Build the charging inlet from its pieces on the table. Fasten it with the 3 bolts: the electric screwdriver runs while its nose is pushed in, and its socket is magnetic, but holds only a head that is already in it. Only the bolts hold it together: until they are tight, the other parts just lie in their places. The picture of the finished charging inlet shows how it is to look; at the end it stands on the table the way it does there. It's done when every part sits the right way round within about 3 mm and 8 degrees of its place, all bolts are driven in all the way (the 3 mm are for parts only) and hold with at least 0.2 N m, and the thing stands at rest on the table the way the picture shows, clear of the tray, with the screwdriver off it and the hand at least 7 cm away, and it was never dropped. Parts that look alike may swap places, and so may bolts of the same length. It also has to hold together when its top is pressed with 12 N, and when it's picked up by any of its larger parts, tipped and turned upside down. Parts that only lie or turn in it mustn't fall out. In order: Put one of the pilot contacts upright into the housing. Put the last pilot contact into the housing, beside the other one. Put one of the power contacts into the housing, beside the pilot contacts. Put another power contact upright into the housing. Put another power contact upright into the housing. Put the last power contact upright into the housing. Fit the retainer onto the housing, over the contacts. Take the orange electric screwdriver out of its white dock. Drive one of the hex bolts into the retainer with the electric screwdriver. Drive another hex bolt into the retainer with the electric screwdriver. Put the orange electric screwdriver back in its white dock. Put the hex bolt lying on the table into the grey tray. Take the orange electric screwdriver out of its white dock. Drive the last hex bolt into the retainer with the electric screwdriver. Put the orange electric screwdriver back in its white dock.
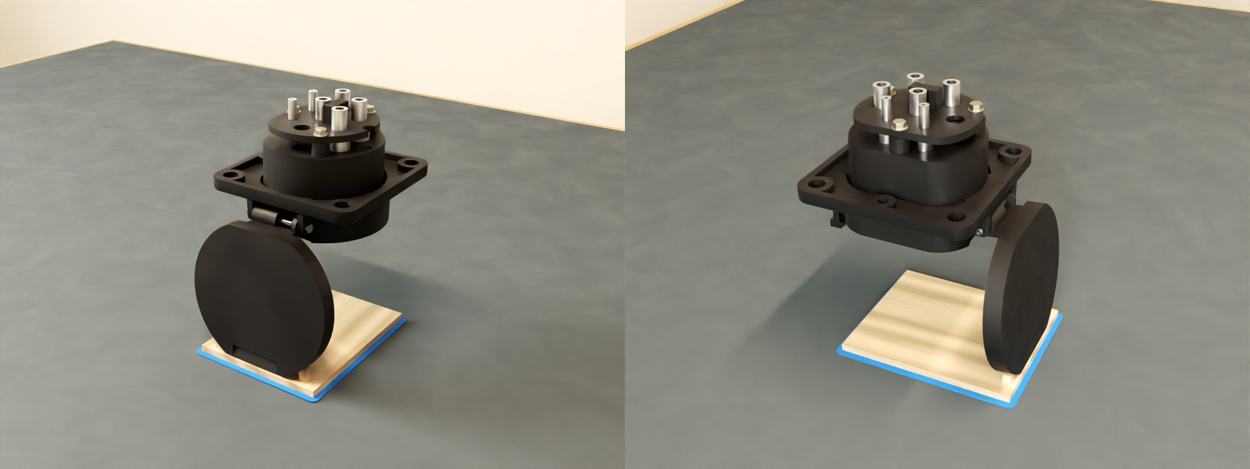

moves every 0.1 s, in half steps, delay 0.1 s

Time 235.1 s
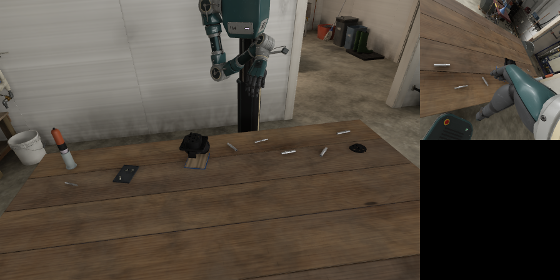C534 R550627542500600500454500411096t515488623i521606624m504606625r487607622l472604602e507624607

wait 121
Ri498500500m500488501r500494501l500499500
Ri496500500m500457488r500467498l502482507
Ri495500500m502442464r502438474l505451500
Rm502456455r502445453l507438474
Ri498500500m502480465r503469452l505456455
Rm501495485l503484459
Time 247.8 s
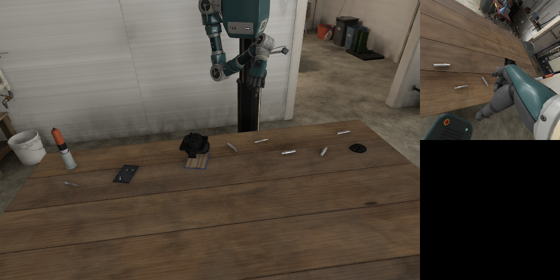C534 R550627542500600500454500411072t515488623i516604624m506546586r490542587l478544591e507624607

Rm500498493r500499491l500499480
Rm500500496r500500497
Rm500500497r501500498l501500498
Rr500500498l501501499
Rr500500498
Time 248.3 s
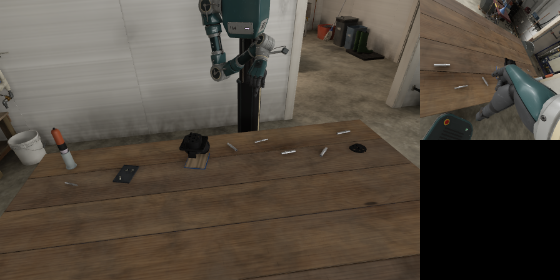C534 R550627542500600500454500411072t515488623i516605624m506543575r490539568l479539560e507624607

hold
Rr500500498
Rr500501499
Rr500501499
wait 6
R500496502
R498490502500498500500t500502500i500499500
R492486499500492500500t500507502i500493502
R486486497500484500500t500512501i500489501e471500485
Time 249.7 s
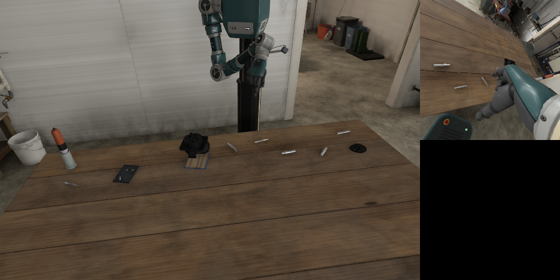C534 R550625542500600500456500410068t515490624i516603624m506543575r490540566l479539560e507624606

R480492496500476500500t500514500i500485498e448498479
R476498496500470500500t500511497i500488495e430496475
R476508496500466500500t500509492i500489487
R480516496500464500500t500511484i500489485e432498501
R486520499500462500500t501510485i501490488
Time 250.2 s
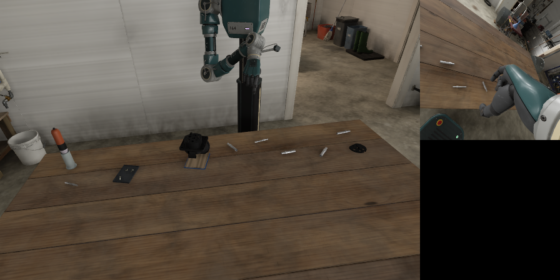C534 R544626540500600500482500402037t516510617i516580613m506543575r490540566l479539560e490623602

R490522499500462500500t501510490i501490495
R492524499500462500500t501511496i501490499
R490526499500462498500t501510499i501489500
R488526499500462498500t501510500i501495500
R488524499498462500500i501495500
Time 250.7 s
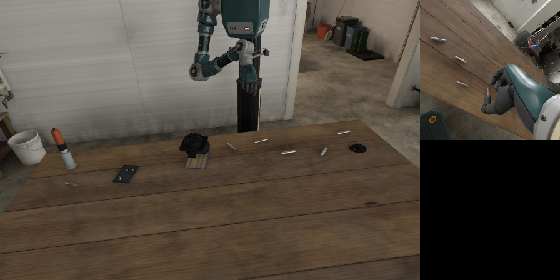C534 R541632539500600501517501402014t517526607i517566608m506543575r490540566l479539560e475621605

R490524499498462500500t500505500
R490524497500462500500t499495499i500497499l500500499
R488524497500462500500t500502497i501492496m500500498r500500498l500500498
R488524497500462498500t501509495i502487493m500500497r500500497l500500497e444472494
R488522497500462498500t502516494i503485492m500500497r500500497
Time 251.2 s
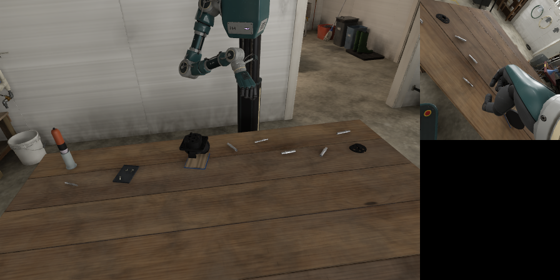C534 R537639539500600500550500414004t517531604i519557604m506543573r490540565l479539558e461616605

R486522497500462500500t500498502i499507503m500500502r500500501l500500501
R486520497500462500500t500494504m500500502
R486518497500462500500t499493504m500500502
R486518497500462500500
R486520497500462500500
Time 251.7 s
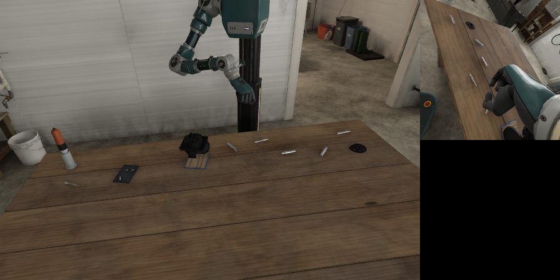C534 R533644537500600500577500437007t517531606i518563607m506543574r490540566l479539559e450608602

R486522497500462500500
R486520499500462498500
R486520499500462498500
R486522499500462500500
R486522497500462500500
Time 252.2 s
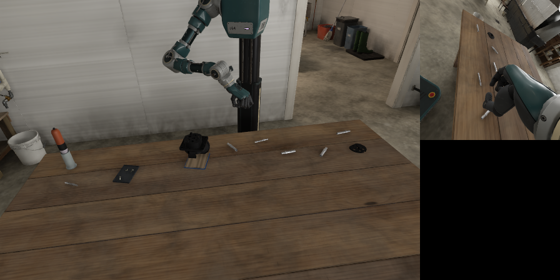C534 R528650537500600500594500467008t517531607i518563607m506543574r490540566l479539559e444602596

R486520499500462500500
R486520499500462500500
R486520497500462502500
R488520497500462502500
R488518497500462500500
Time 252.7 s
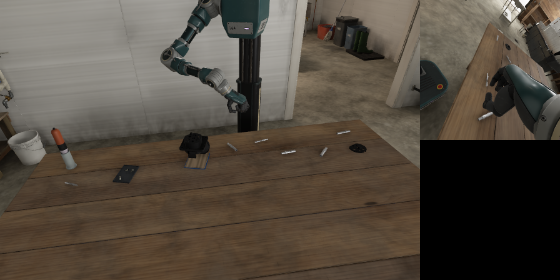C534 R524655536500600500600500501008t517531607i518563607m506543574r490540566l479539559e444598590

R486520499502462500500
R484522496500462500500
R486522499500462500500
R486520501500462500500
R488518499500460502500
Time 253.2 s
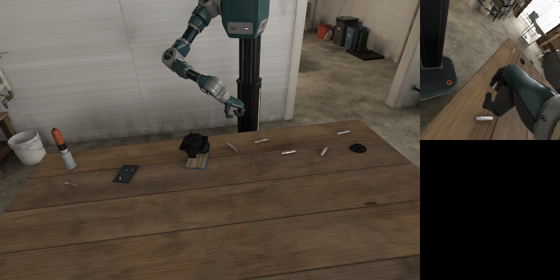C534 R520661535501600500593499536008t517531607i518563607m506543574r490540566l479539559e448597584

R488520499500462502500
R488520499500462500500
R484520498500462500500
R484520496500462502500
R488522499500462502500
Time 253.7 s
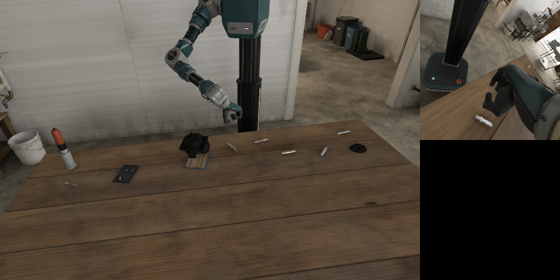C534 R515666534500600500575500566008t517531607i518563607m506543574r490540566l479539559e453596577

R488522499500462500500
R488520499500462500500
R486520499500462502500
R486520499500462502500
R488518501500466500500
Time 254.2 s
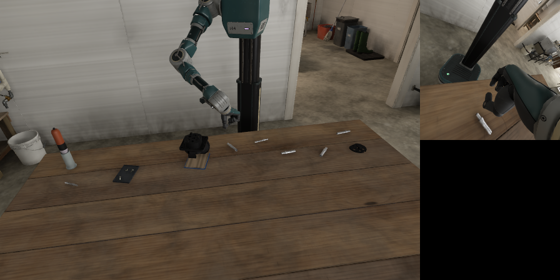C534 R511672534500600500547500588008t517531607i518563607m506543574r490540566l479539559e460595571

R490514501500472500500
R492510501500478502500
R496506500500486502500
R500504500500492500500
hold
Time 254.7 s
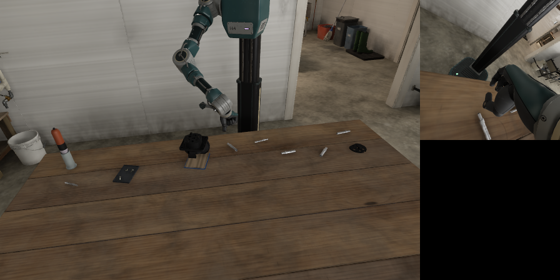C534 R509675534500600500531500595008t517531607i518563607m506543574r490540566l479539559e463595568

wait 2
R502498500
B500500501
B500500507
B501499519
B502497533
B502496547
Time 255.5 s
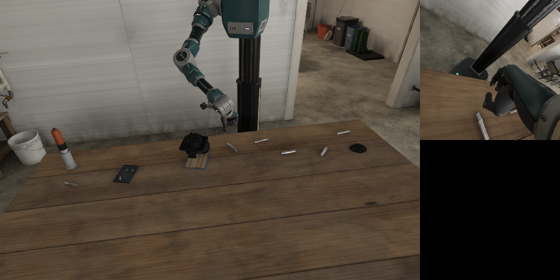C534 R512675532501600500527500596008t517531607i518563607m506543574r490540566l479539559e465595564

B502496558
B503496566
R504500502500500502500 B504495572
B504495575
B503495576
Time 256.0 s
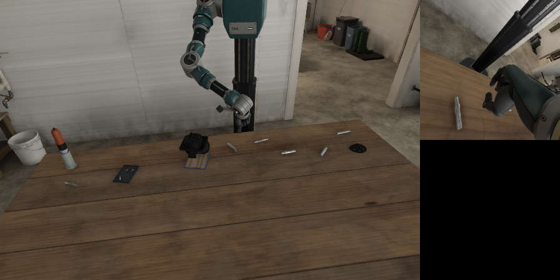C534 R530675528500600500504500600008t517531607i518563607m506543574r490540566l479539559e478595547

B503495574
B503495570
B503496563
B502497554
B502497542
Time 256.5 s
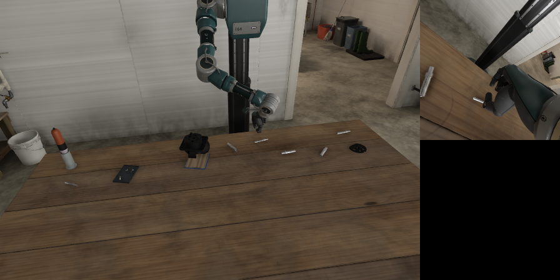C534 R551675528500600500479500598008t517531607i518563607m506543574r490540566l479539559e494595533

B501498529
B501499514
hold
hold
hold
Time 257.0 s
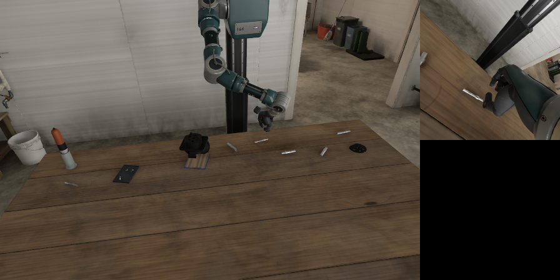C534 R556675528500600500472500596008t517531607i518563607m506543574r490540566l479539559e498595531

hold
hold
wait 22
R504504500
R506514501
R512528499
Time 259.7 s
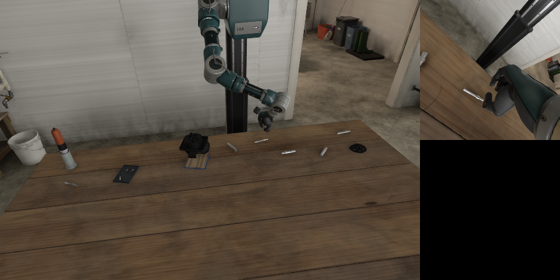C534 R557676528500600500472500596008t517531607i518563607m506543574r490540566l479539559e500595531

R516540498
R519546496500502500500
R517546496
R510538497
R506530499
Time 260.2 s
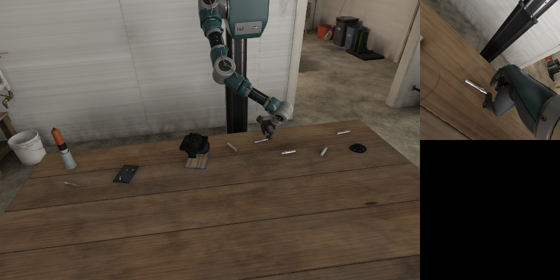C534 R560687527500600501473499596008t517531607i518563607m506543574r490540566l479539559e510599536

R504520500
R502514502
R500508502
hold
hold
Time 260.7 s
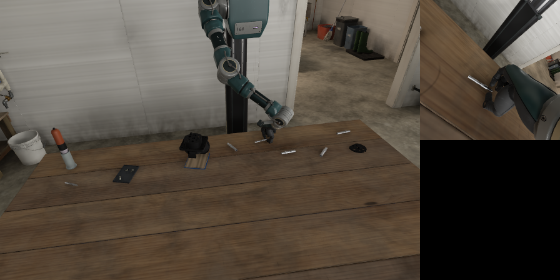C534 R561691527500600500473500596008t517531607i518563607m506543574r490540566l479539559e514599538

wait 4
R500502502
hold
R502502502t500503500i500497501
Rt500502499i500498500
Rt501505498i501496498m500500498r500501498l500500498
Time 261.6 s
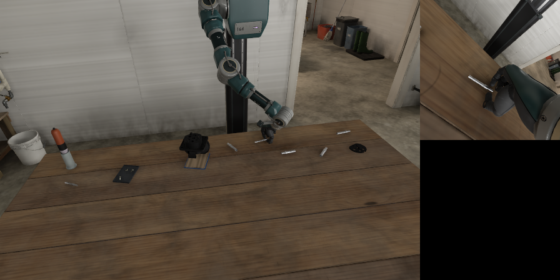C534 R561691527500600500473500596006t517532607i518562608m506543574r490540566l479539559e514600538

Rt501507497i501494497m500500497r500500497l501500497
R500502502m500500497r500500497
Rm500500497r500500497l501501498
R502502502t500501500i500500501m500500497r500500497l501500498
Rt500502500i500498500m500500497l500500498
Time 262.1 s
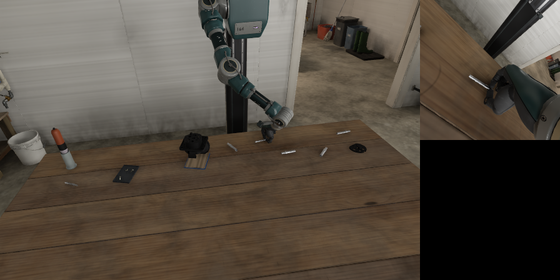C534 R561692526500600500473500596000t518539604i519557605m506543570r490540562l479540556e514600538

R500502502m500500497r500500497l500500498
Rt500500501i500499501m500500497l500500498
Rt500501500i500498500m500501498r500501498l500501499
Rt500502500l500501499
Rt500503499i500497500m500501499
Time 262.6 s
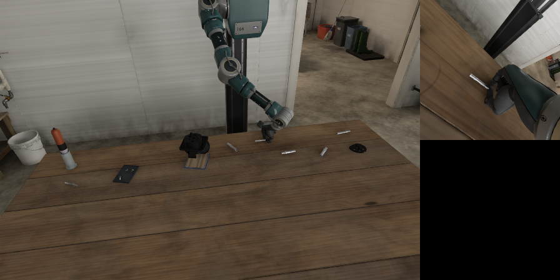C534 R561692527500600501473499596000t518539604i519556606m506544565r490541558l479540553e515600538

Rr499501499
Rt500504499i500496499l500501499
Rt501505498i501495498m500500499r500501499
Rm500501498r500501499
Rr500501499l500500499
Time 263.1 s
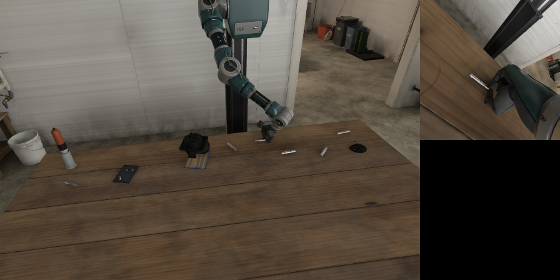C534 R561692527500600501473499596000t518540605i519556606m506544564r490542557l478542552e515600538

Rt500505498r500501499
Rr500501499
hold
hold
R500498500t500503499i500497499
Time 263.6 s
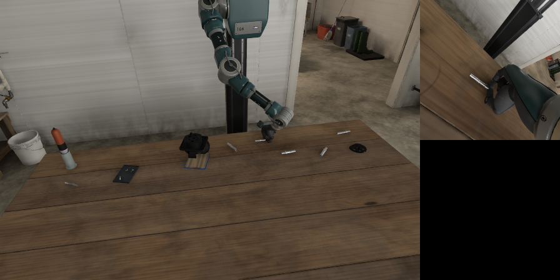C534 R561692527500600501473499596000t518540605i519556606m506545563r490543556l478542551e515600538

R500492500t500502500i500498500
R498484500t500501500m500499501
R496476500i500499500m500499502r500499501l501499501
R494474501i500498499m500499503r500499502l501499502
R494474501m500500503r500499503l501499503
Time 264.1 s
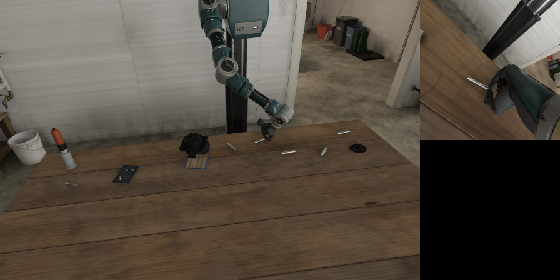C534 R560687526500600500473500596000t518540605i519556607m506544565r490542557l478541552e510599536

R494480501m500500503r500499503
R496486500i500499500m500500503l500499502
Rr500499502
Rt500501500m500500502l500500502
hold
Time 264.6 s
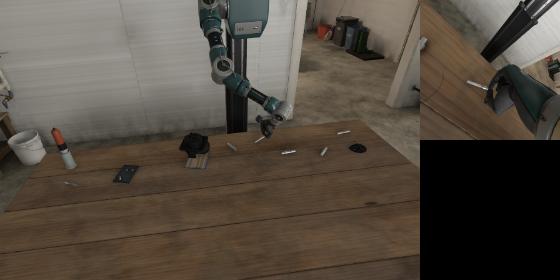C534 R559684526500600500473500596000t518540606i519556608m506544568r490541561l478540555e507598535

Rr500500501
R500498502m500500501
hold
hold
Rr500500501
Rm500500501
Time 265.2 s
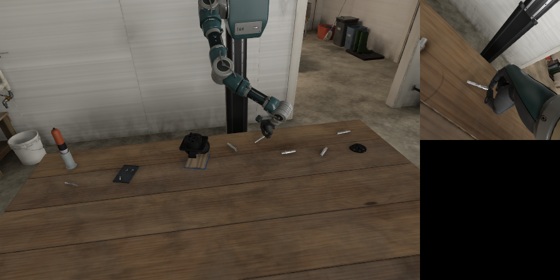C534 R559684526500600500473500596000t518540606i519556608m507544570r490541563l478540556e507598535

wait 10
Rt499500500
hold
hold
Rt501500500
hold
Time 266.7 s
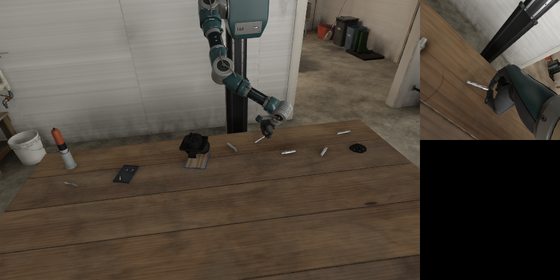C534 R559684526500600500473500596000t517539606i519556608m507544570r490541563l478540556e507598535

hold
hold
R502496502500500498500t500503499i501497498m500500499r500500499
R500488500501500494500i501496498m500500497r500501498l500500498
R498476500503500486500t500503498r500500497
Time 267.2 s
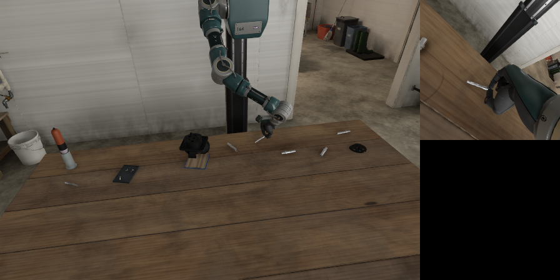C534 R559684526501600501473500596000t518539606i519556607m507544570r490541562l478540556e505598534

R498466500506500479500m500500497r500500497l500501498
R494460499505504474500t500504498m500500497r500500497l500501498
R488458495503508472500
R481462492499514472500m500501498r500501499
R473472489494520475500
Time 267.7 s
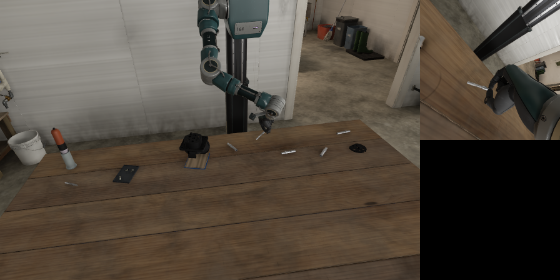C534 R558674525522597503477502597000t518539606i519555607m507544565r490541558l478541553e487597533

R471480491490524481500r499501499e414494512
R471484491485526484500
R475484491481528488500
R477484492481528492500l501500499
R479482494480528494500
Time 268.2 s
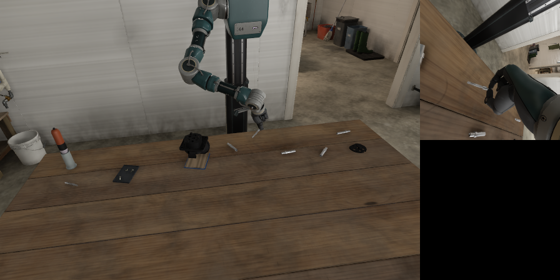C534 R551669521535592484501517599000t518539606i519555607m507545564r489542557l478541553e466595538

R479482492479528494500
R481482492478528496500
R481482492478526498500
R482484494478526500500
R482484494478526500500
